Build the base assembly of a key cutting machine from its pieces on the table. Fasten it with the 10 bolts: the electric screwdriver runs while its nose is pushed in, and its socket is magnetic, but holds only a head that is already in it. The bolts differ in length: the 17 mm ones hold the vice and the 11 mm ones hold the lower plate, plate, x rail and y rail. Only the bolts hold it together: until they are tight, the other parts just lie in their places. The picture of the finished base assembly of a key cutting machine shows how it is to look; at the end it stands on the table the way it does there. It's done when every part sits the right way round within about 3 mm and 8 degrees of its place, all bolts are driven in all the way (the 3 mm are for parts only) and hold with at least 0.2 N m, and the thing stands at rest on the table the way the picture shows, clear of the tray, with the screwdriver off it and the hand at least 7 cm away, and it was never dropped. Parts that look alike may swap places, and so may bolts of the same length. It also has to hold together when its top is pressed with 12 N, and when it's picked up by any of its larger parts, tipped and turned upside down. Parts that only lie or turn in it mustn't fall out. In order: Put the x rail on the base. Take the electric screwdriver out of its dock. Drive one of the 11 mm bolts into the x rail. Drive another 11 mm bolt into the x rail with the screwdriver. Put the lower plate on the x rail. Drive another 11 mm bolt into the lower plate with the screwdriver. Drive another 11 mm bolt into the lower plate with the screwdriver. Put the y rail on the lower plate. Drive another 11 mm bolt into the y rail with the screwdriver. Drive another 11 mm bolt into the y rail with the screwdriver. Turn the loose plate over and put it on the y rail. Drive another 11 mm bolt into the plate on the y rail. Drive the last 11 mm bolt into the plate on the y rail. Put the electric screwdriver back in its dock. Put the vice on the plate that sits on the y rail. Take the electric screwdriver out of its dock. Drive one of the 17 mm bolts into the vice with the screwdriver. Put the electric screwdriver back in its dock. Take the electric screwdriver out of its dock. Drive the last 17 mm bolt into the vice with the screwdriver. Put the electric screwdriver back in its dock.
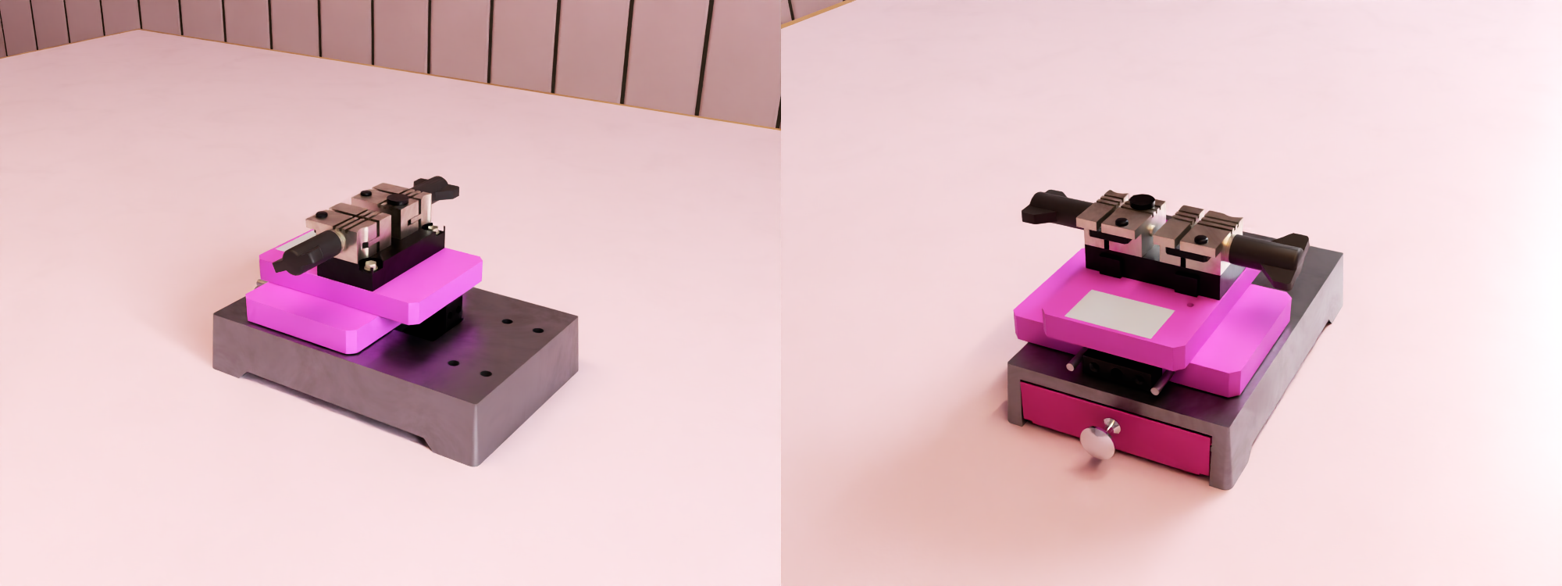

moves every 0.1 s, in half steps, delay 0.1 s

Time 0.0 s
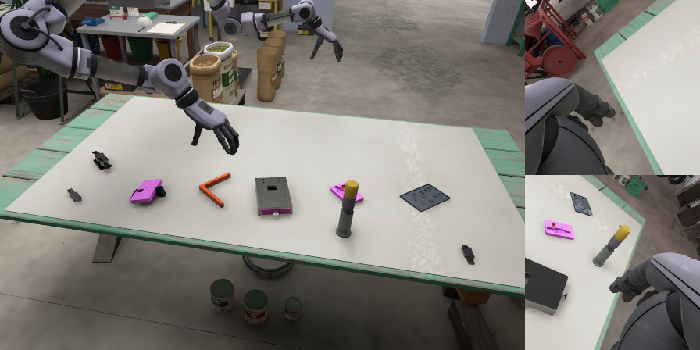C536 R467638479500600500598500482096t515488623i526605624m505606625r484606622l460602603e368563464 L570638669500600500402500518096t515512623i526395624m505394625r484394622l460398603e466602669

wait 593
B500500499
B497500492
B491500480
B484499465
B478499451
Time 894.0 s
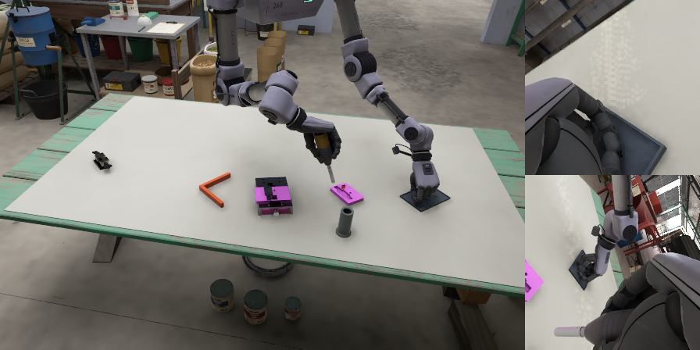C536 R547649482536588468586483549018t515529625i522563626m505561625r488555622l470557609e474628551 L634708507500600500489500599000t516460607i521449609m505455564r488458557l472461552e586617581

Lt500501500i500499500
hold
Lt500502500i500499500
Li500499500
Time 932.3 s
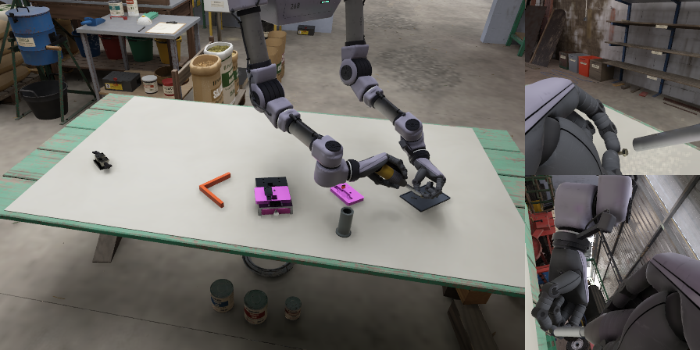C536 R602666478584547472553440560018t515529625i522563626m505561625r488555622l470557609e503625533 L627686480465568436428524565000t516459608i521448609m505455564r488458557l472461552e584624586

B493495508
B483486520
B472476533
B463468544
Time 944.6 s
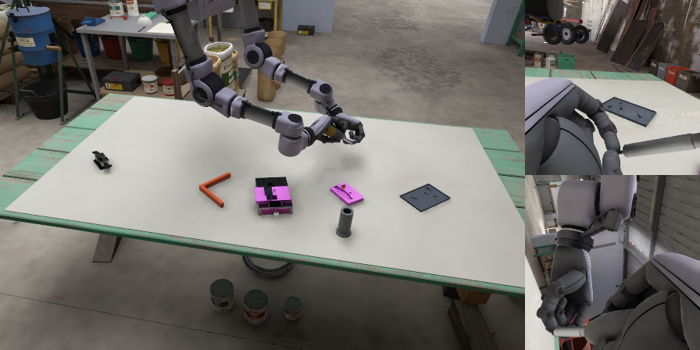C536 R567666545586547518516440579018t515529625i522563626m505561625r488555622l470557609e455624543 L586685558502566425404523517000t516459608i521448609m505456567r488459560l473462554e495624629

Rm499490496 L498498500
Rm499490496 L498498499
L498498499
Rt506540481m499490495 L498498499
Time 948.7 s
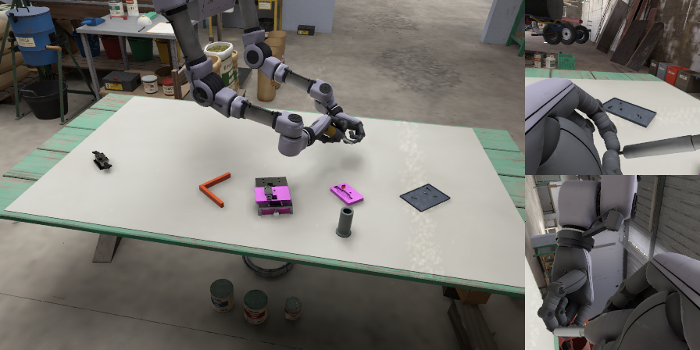C536 R567666545586547519516440579018t516529625i522563626m505561625r488555622l470557609e455624543 L586684558502566425404523517000t516459608i521448609m505456567r488459560l473462554e495624629

hold
hold
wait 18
L500502500t501498499i500501500
Lt500499500
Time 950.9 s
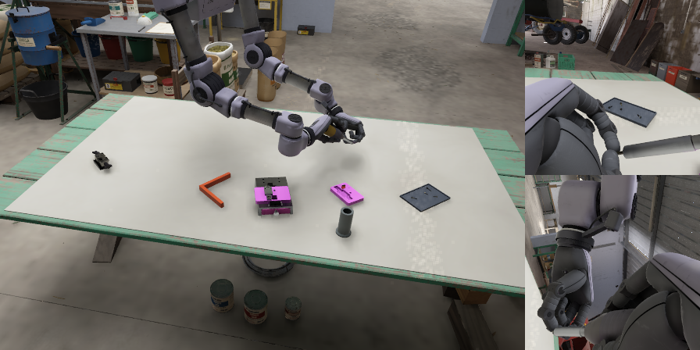C536 R567666545586547519516440579018t516529625i522563626m505561625r488555622l470557609e455624543 L586684558502566425404523517000t515459608i521448609m505456567r488459560l473462554e495624629

Rm499490496 Lt500501500i500499500
Rm499490496
Lt500502500i500498500
Rm499490495
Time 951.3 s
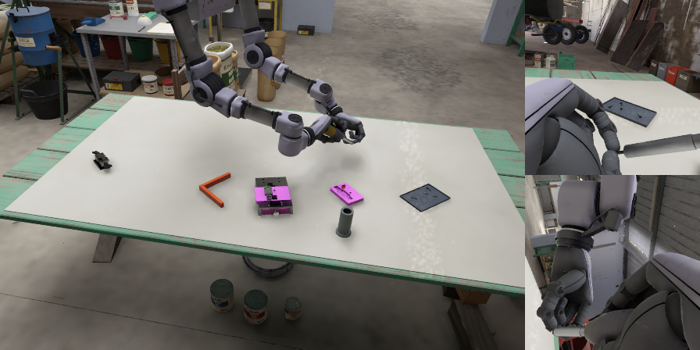C536 R567666545586547519516440579018t516529625i522563626m505561625r488555622l470557609e455624543 L586684558502566425404523517000t515459608i521447609m505456567r488459560l473462554e495624629

Rm499490495 Lt500503500i500497500
Rm499490495 Lt500504500i500496500m500500501r500500501
Rm499490495 Lm500500503r500501503l500501503
Rm499490495 Lt500503500m500500505r500501504l500501504
Rm499490495 Lm500500505r500501504l500501504
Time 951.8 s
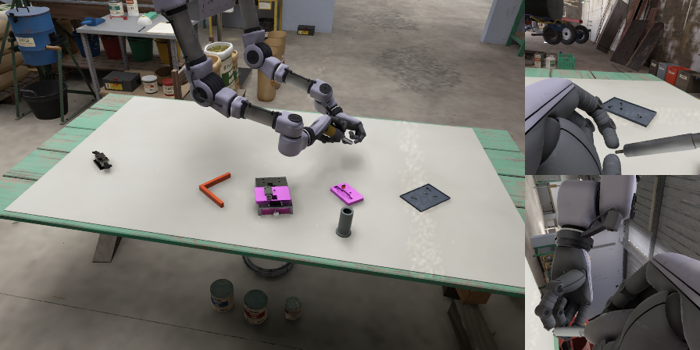C536 R567666545586547519516440579018t516529625i522563626m505561625r488555622l470557609e455624543 L586684558502566425404523517000t515464608i522443609m505456569r489459561l473462555e495624629

Rm499490495 L500496502r500500503
Rm499490495 L501494506
Rm499490495 L499490515m500500501l500500501
R498498500m499490495 L498484525501502498500r500500501
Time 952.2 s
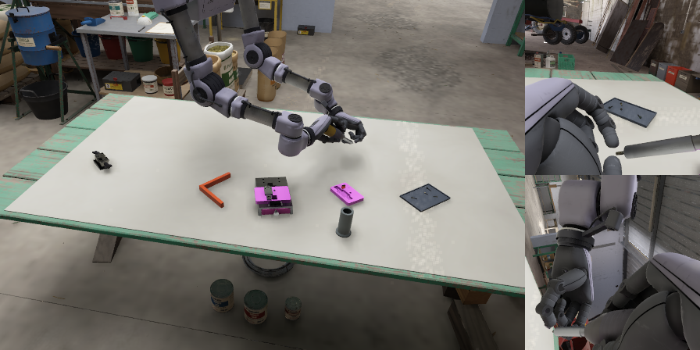C536 R567666545586547519516440579018t516529625i522563626m505561625r488555622l470557609e455624543 L586684559502566425404522517001t515465608i522442609m505456573r489460565l473463559e495624629

R490494500m499490495 L494484536506506492500
R483490496m499490495 L489484550512510489500
R471488490499502506500m499490495 L483488561519516483500
R461486482499506513500m499490495 L479492570524522478500
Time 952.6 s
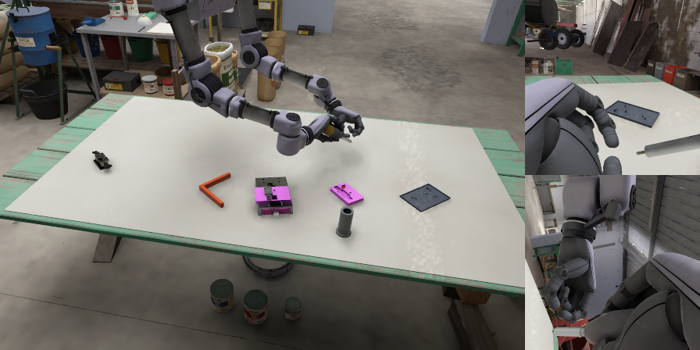C536 R565665545586547519516440579018t516529625i522563626m505561625r488555622l470557609e453625543 L585681567503570429406526522001t515465608i522442609m505456574r489460566l473463559e490626635

R451486474501510520500m499490495 L480496572526526478500
R442484464499514529500m499490496 L479498579530528477500
R439486457498518535500m499490496 L477496577528528479500
R438488453498520537500m499490495 L475494578528528481500
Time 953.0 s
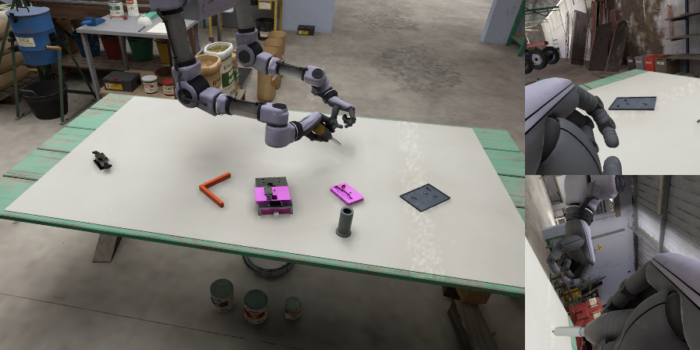C536 R554663539579560513530444577018t516529625i522563626m505561625r488555622l470557609e441628547 L580680583504582443417534545001t515465608i522442609m505456574r489460566l473463559e486628648

R435490451497522540500m499490495 L475492578529530483500
R435492451495524540500m499490495 L476494575529532485500
R436492453493526539500m499490495 L476496575530532487500
R434494454490526537500m499490495 L478498573528532487500
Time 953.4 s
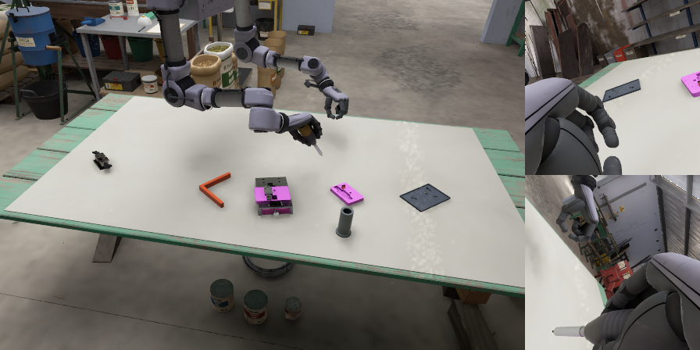C536 R540662529560580500556458572018t516529625i522563626m505561625r488555622l470557609e430628549 L575679601505592462435532569001t515465608i522442609m505456574r489460566l473463559e483627662

R431494452490526537500m499490495 L478498567526530490500
R432494454488528536500m499490495 L482498557523526493500
R433494452485528534500 L487500540517518494500
R435496451485528534500 L491500525512512497500
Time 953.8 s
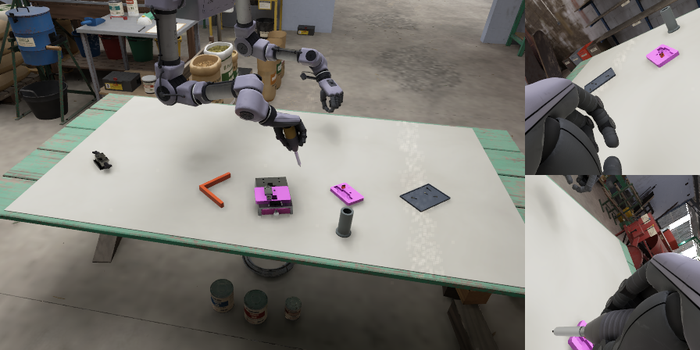C536 R524661518535592485577481561018t515529625i522563626m505561625r488555622l470557609e423628552 L570679616506598479454521586001t515465608i522442609m505456574r489460566l473463559e483624675

R437500451483526533500 L494500512
R445502459484524528500
R458508471487518524500
R471514480490512517500
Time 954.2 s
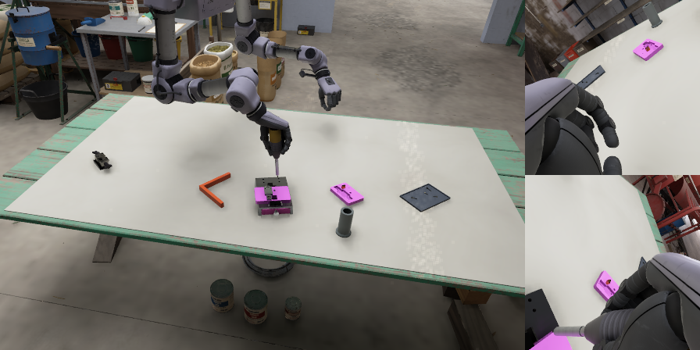C536 R510661508510595470589505545018t515529625i522563626m505561625r488555622l470557609e421628554 L569679620507598484459517589001t515465608i522442609m505456574r489460566l473463559e483624677

R485514489494508510500
R495512495
hold
hold
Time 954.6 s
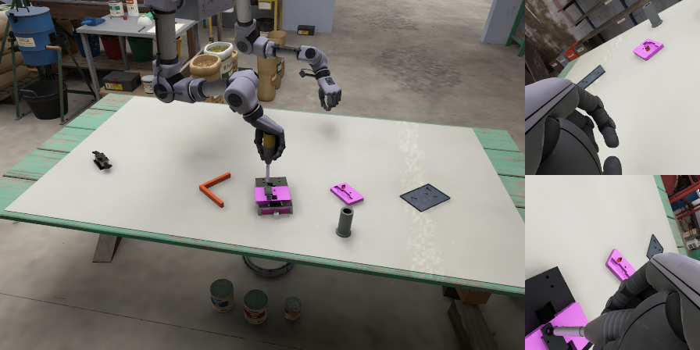C536 R506664505500594466591514539018t516529625i522563626m505561625r488555622l470557609e421627555 L569679620507598484459517589001t515465608i522442609m505456574r489460566l473463559e483624677

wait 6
Rm499490496
Rm499490496
Rt504539482
Rm499490495
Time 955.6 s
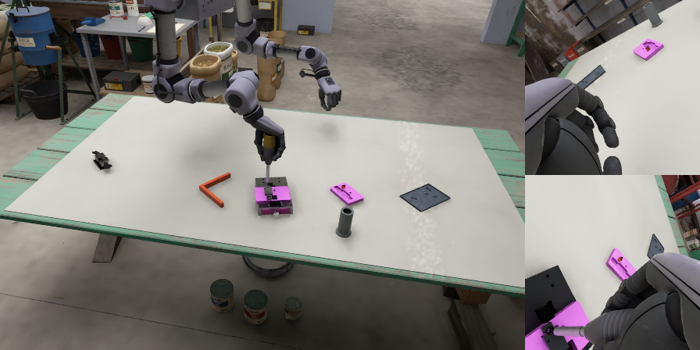C536 R506664505500594466591514539018t515529625i522563626m505561625r488555622l470557609e421627555 L569679620507598484459517589001t515465608i522442609m505456574r489460566l473463559e483624677

Rm499490495
Rm499490495
Rm499490495
Rm499490495
Rm499490495
Rt505539482
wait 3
